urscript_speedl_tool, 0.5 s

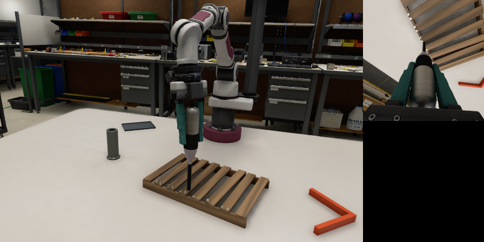R 32 238 603, 9 98 -16, 89 0 45, 36. Camera 428, 1 31 95, 100 -3 0

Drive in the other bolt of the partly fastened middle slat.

speedl(in_tool([0.009, -0.014, 0.003, 0.00, 0.00, 0.00]), a=5)
rq_move(173)
